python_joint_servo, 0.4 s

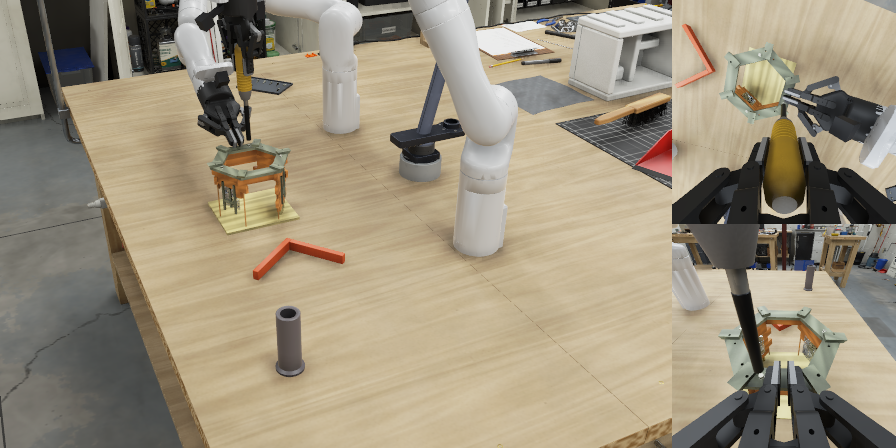R joints -45 75 -69 118 -6 21 101, 434 -72 148, -3 92 -40, 100 3 0, 7. L joints 48 29 1 65 -1 86 -64, 410 -54 319, -1 0 -100, 29 -96 0, 30. Camera 864 1395 827, -36 -78 -51, -91 42 0
right.servo_j([-0.781, 1.302, -1.196, 2.055, -0.100, 0.364, 1.759])
right.gripper.move(0.007)
left.servo_j([0.837, 0.513, 0.024, 1.135, -0.024, 1.496, -1.111])
left.gripper.move(0.030)

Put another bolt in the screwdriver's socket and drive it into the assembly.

right.servo_j([-0.800, 1.267, -1.205, 2.053, -0.103, 0.394, 1.742])
right.gripper.move(0.008)
left.servo_j([0.845, 0.534, 0.027, 0.968, -0.023, 1.635, -1.120])
left.gripper.move(0.000)
